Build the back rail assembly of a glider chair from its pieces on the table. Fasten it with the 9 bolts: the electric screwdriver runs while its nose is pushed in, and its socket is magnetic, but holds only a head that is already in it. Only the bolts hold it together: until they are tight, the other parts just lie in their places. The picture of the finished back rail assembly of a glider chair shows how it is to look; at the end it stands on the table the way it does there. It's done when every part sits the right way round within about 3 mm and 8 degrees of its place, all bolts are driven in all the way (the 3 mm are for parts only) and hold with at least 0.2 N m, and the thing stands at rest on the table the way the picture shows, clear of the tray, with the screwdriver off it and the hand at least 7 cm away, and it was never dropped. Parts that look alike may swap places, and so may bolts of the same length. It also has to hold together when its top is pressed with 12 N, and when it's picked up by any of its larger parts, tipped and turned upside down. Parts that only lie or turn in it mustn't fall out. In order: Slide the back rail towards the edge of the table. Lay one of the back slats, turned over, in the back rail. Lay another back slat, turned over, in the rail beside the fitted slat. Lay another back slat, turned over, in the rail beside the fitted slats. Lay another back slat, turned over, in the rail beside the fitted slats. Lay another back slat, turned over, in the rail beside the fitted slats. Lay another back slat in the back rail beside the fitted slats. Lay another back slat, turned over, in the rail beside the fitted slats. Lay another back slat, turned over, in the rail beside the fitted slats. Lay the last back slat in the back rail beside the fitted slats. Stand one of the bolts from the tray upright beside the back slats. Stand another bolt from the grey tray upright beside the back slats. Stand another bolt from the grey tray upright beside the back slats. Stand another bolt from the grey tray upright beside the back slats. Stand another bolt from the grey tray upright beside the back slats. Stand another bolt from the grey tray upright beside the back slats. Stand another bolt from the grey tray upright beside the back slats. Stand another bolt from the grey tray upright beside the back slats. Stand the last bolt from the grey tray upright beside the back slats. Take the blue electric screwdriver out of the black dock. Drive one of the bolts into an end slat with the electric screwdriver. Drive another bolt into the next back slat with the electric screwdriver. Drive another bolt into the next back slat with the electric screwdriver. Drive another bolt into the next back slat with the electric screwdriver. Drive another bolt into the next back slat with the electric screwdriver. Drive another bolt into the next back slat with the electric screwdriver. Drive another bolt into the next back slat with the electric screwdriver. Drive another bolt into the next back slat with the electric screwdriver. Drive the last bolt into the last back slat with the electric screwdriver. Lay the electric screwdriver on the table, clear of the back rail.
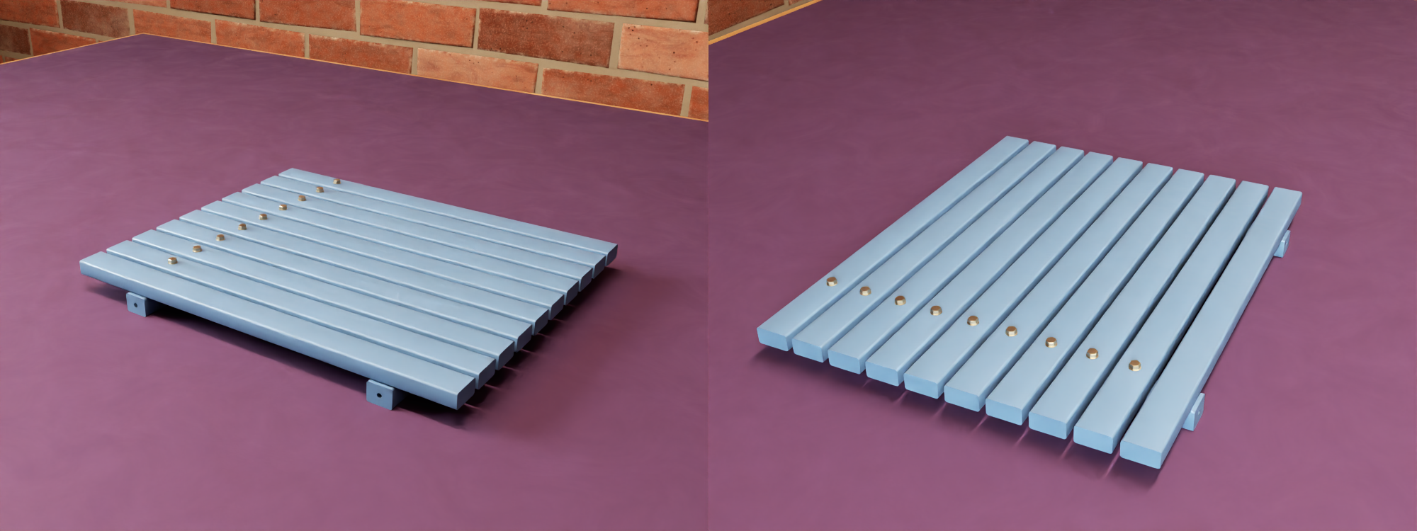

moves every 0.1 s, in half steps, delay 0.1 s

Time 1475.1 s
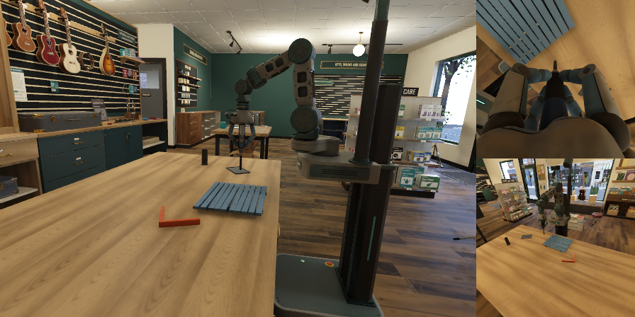C512 R510544545500600501490499599026t500477655i522500656m500521656r477500656e567445520

R540498426499464498500i473501484e549498457
R541500428499464498500i473501484
R541502428500464500500i473501484
R538512432500464500500r528501483
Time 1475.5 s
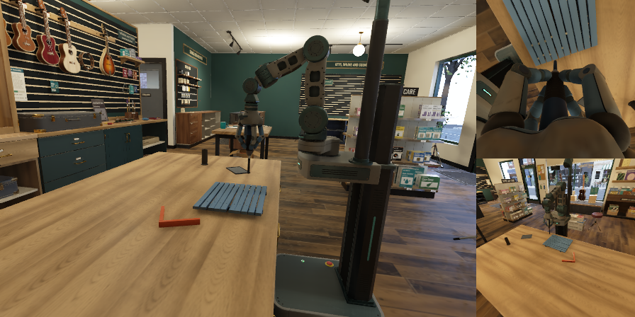C512 R518544531500600501467499594025t500477655i522500656m500521656r477500656e578445511

R538522432499464498500r528501483
R533532440499470498500r528501483
R526538454500476500500r528501483
R516532471498484501500r528501483e497502488
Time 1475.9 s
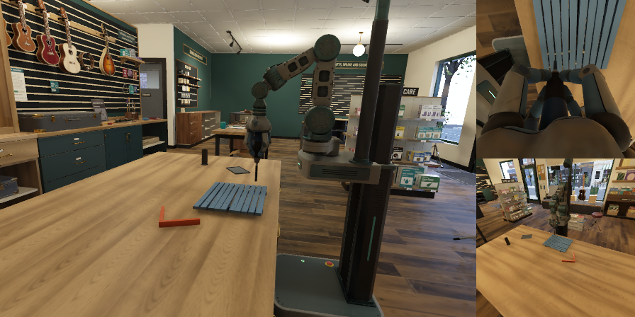C512 R525551519500600501446499584025t500477655i522500656m500521656r478500656e583445509

R509522485r528501483
R507510495500498500500r528501483
Rr528501483
Rr528501483
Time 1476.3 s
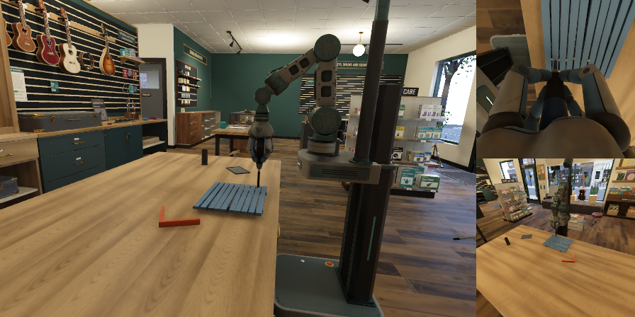C512 R526554517500600501443499582025t500477655i522500656m500521656r478500656e582445507

Rr528501483
Rr528501483
Rr528501483
Rr528501483
Rr528501483
Rr528501483
Rr528501483
Ri473501483r528501483
Ri473501483r528501483
Rr528501483
Rr528501483
Rr528501483
Rr528501483
Rr528501483
Rr528501483
Rr528501483
Rr528501483
Rr528501483
Rr528501483
Rr528501483
Rr528501483
Rr528501483
Rr528501483
R504500498t500514493r528501483
R509502496r528501483
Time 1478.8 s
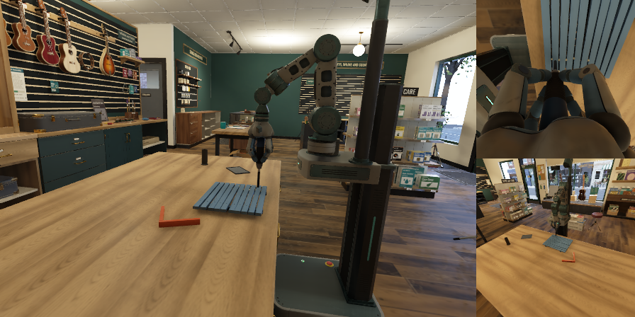C512 R526554517500600501443499582025t500477655i522500656m500521656r478500656e582445507

R512506493r528501483
R514508492r528501483
R509506496r528501483
R504504498r528501483
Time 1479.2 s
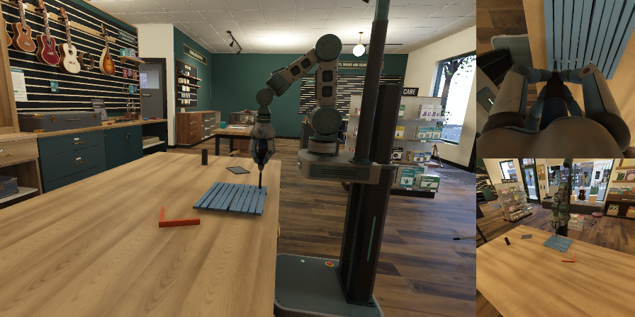C512 R528556515500600501443499582025t500477655i522500656m500521656r478500656e583445507

R502504499r528501483e498506494
Rr528501483
R502500499r528501483
Rr528501483
